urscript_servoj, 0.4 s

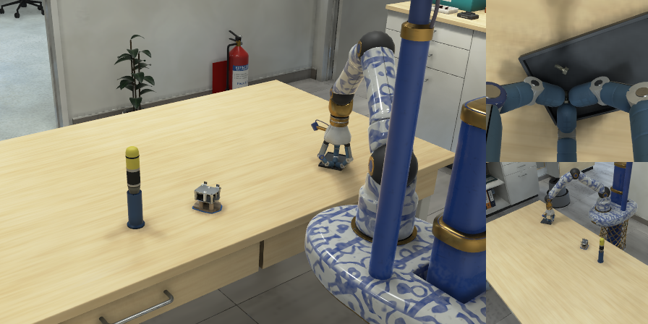R joints 35 46 4 90 -4 44 79, 497 -280 2, 0 0 -100, -33 -94 0, 6, tips 0 -11 132, 9 5 132, -10 6 132. Torso joints 455. Base. Camera -750 1092 884, 71 -56 -43, -61 -79 3
servoj([0.6130, 0.8109, 0.0634, 1.5644, -0.0673, 0.7669, 1.3862])
rq_move(244)
set_thumb([0.000, -0.011, 0.132])
set_index([0.009, 0.005, 0.132])
set_middle([-0.010, 0.006, 0.132])
set_torso([0.455])
set_base([0.000, 0.000, 0.0000])

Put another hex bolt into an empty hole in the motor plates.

servoj([0.6130, 0.8090, 0.0633, 1.5638, -0.0660, 0.7692, 1.3851])
rq_move(255)
set_thumb([0.000, -0.008, 0.131])
set_index([0.005, 0.003, 0.130])
set_middle([-0.006, 0.003, 0.130])
